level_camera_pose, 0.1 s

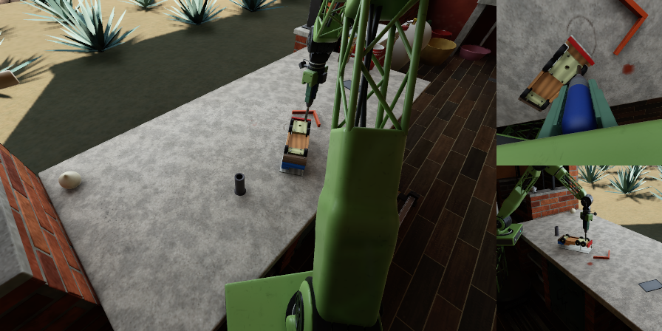R 272 528 861, 3 100 -4, 70 1 71, 32. Base. Head -8 48. Camera 739, 0 74 67, 100 0 0
R568632465503600496570501571032 B500500500 E500500

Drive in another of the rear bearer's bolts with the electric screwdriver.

R568633465503600496570501571000 E501500
